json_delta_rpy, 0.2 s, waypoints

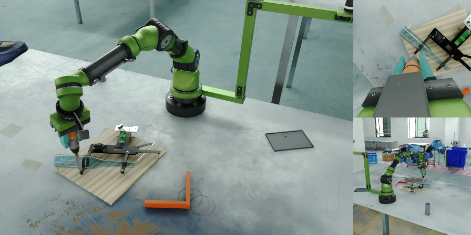R 513 -151 163, -12 -29 -95, -94 35 1, 35. Camera 1054 430 787, -73 -33 -60, -41 91 0

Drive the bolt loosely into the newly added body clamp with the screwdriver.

{"arm": {"position": {"x": -0.1, "y": -0.1, "z": 0.2}, "grip": 0.00}}
